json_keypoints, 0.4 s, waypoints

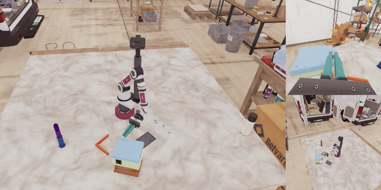R 343 284 229, 99 5 -16, 5 -100 0, 6. Camera 1042 869 1292, -65 -43 -63, -57 82 3
{"arm": {"points": [225.1, 278.8, 248.3, 342.9, 297.3, 229.4, 344.1, 271.1, 229.4]}}

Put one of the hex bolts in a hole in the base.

{"arm": {"points": [224.9, 278.0, 242.8, 342.7, 293.5, 223.5, 343.6, 273.1, 223.4]}}
